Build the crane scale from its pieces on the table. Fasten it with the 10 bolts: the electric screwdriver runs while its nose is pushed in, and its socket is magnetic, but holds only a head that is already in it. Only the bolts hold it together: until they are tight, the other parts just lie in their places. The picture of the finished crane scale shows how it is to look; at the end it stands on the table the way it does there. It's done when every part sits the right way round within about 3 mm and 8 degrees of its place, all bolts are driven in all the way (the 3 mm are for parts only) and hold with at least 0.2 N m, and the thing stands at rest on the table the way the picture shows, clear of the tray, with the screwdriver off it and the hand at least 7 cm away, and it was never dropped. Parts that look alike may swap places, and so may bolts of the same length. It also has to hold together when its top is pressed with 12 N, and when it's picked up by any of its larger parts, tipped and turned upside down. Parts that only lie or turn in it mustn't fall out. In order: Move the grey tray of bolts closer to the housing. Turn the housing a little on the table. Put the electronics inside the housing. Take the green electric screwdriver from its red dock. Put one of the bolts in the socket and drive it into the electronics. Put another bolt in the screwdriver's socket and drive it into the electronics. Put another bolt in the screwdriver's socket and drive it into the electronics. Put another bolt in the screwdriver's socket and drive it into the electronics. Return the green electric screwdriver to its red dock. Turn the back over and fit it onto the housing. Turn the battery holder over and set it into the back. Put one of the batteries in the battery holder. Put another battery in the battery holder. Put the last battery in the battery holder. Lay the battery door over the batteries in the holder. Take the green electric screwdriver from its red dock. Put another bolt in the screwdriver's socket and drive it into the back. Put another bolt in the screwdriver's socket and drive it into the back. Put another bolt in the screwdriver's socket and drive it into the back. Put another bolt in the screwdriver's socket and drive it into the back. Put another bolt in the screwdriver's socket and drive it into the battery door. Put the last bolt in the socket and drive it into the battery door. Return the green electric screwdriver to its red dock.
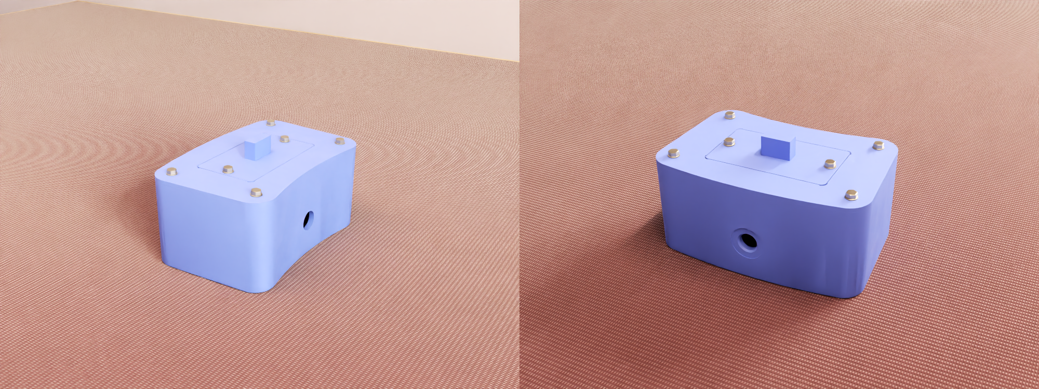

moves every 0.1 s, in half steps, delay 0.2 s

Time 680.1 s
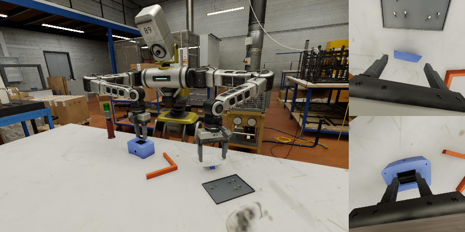C516 R459578440500600500579500439041e394511470 L539588397500600501401500485088e599515432

hold
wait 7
R500502500502500501500
R500506500505500504500
R500510500506500508500
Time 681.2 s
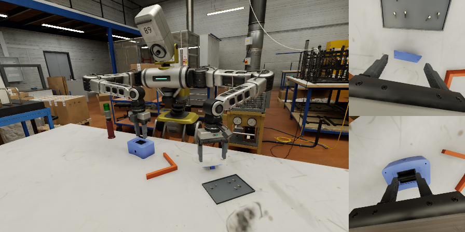C516 R459578440500600500579500439041e395511470 L539588397500600501401500485088e599515432

R500512500508500509500
R499510502508500509500
R499510502508500509500
R500510500506500508500
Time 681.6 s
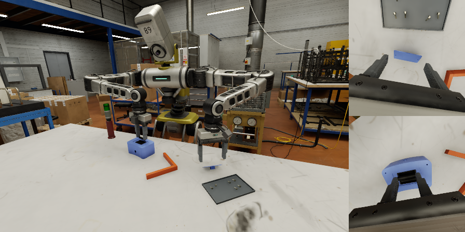C516 R459580440494600505579508439041e398511467 L539588397500600501401500485088e599515432

R500510500
R500508500
R501506498
R503504500497500497500
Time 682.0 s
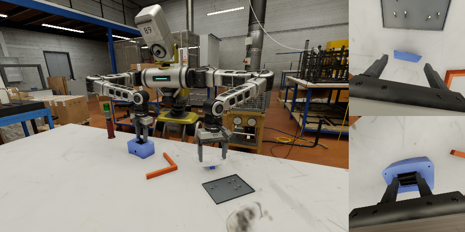C516 R459582440490599509578513439041e401512466 L539588397500600501401500485088e599515432

R503504500494500495500
R501504498491500489500e481498513
R500506500489500485500 Le500492500
R500506500490500487500
